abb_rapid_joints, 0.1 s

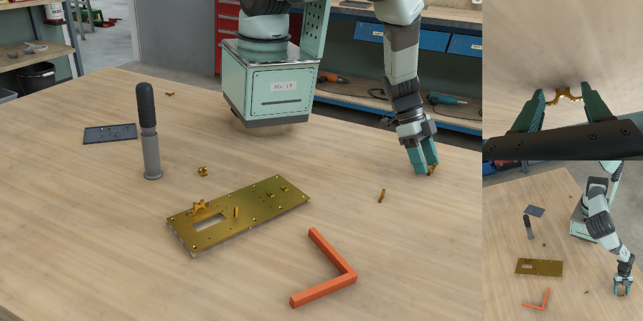R joints -102 71 37 116 40 -50 -47, -324 373 22, -23 53 -82, -92 -39 0, 58. Camera 400 960 506, -28 -80 -53, -95 31 4
MoveAbsJ [-102.1,70.7,36.7,115.6,39.7,-50.2,-47.2], vmax, fine, tool0;
g_MoveTo 57.7;

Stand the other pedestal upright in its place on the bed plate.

g_MoveTo 47.4;
